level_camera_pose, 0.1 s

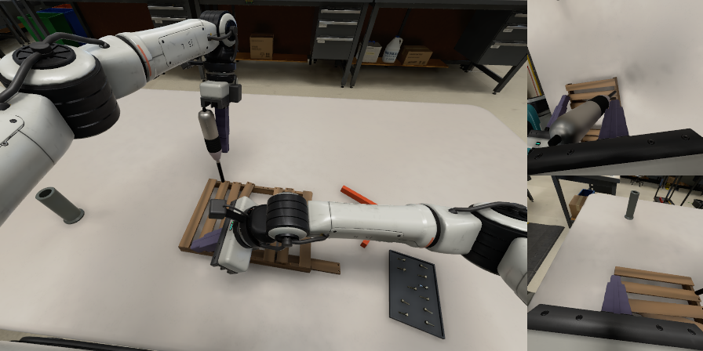R -147 462 204, -70 70 13, 17 -1 98, 0. L -106 370 436, -6 96 -27, 17 28 95, 0. Base. Head 6 48. Camera 509, 0 74 67, 100 0 0
R463616301430570513517499598000 L473592359494596473517528595000 B500500500 E500500

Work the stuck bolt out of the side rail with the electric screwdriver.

R465623301434574512518500598000 L473593359494596473517528595000
